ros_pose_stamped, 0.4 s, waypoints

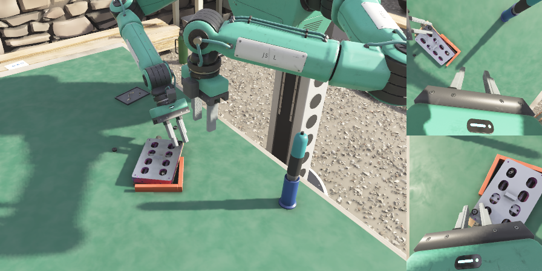R 489 69 806, 1 57 -82, 100 -1 0, 26. L 561 301 1041, -1 -1 -100, 0 100 -1, 44. Base. Camera 975 887 1527, -46 -66 -59, -82 57 0
right_pose: {position: {x: 0.4894, y: 0.0693, z: 0.8062}, orientation: {x: -0.678, y: -0.671, z: -0.214, w: 0.210}}
right_gripper: {position: 0.0256}
left_pose: {position: {x: 0.5613, y: 0.3014, z: 1.0407}, orientation: {x: 0.002, y: -1.000, z: 0.003, w: 0.004}}
left_gripper: {position: 0.0440}
base: {forward: 0.0000, left: 0.0000, turn_left: 0.000}

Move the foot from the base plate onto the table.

right_pose: {position: {x: 0.4886, y: 0.0690, z: 0.8062}, orientation: {x: -0.678, y: -0.671, z: -0.213, w: 0.210}}
left_pose: {position: {x: 0.5610, y: 0.3013, z: 1.0412}, orientation: {x: 0.002, y: -1.000, z: 0.003, w: 0.003}}
base: {forward: 0.0001, left: -0.0001, turn_left: 0.000}
